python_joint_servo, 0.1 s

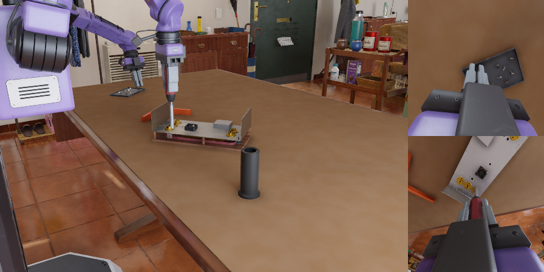R joints 166 -5 21 120 14 -53 38, 405 -113 922, -1 0 -100, -4 -100 0, 28. L joints 114 57 23 54 -2 -83 -88, 526 536 793, 5 -38 -93, -99 -13 0, 8. Torso joints 657. Base. Camera -7 -1072 1155, 45 82 -35, 88 -48 -2
right.servo_j([2.896, -0.089, 0.366, 2.090, 0.238, -0.929, 0.670])
right.gripper.move(0.028)
left.servo_j([1.996, 0.999, 0.403, 0.951, -0.036, -1.455, -1.535])
left.gripper.move(0.008)
torso.move(0.657)
base.move(0.000, 0.000, 0.000)

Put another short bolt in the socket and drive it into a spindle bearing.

right.servo_j([2.909, -0.079, 0.368, 2.090, 0.244, -0.943, 0.673])
right.gripper.move(0.000)
left.servo_j([1.995, 0.999, 0.403, 0.949, -0.035, -1.457, -1.534])
left.gripper.move(0.009)
